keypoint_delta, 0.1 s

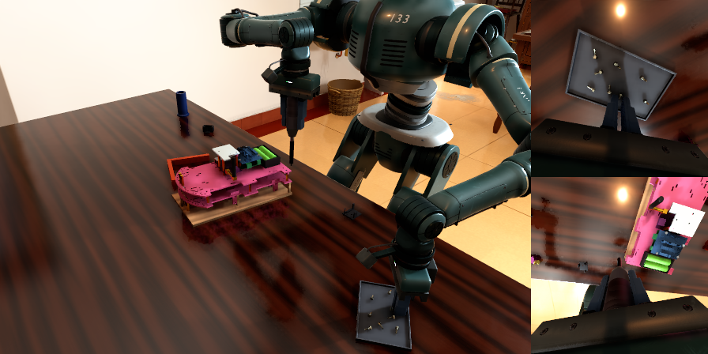R 67 402 935, 0 100 0, -85 0 52, 31. L 256 619 556, 0 100 0, 8 0 100, 7. Base. Camera 634, 0 51 86, 100 0 0

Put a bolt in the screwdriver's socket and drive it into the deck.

R512493454472500515525500482 L499501500500499494502499508 B500500500
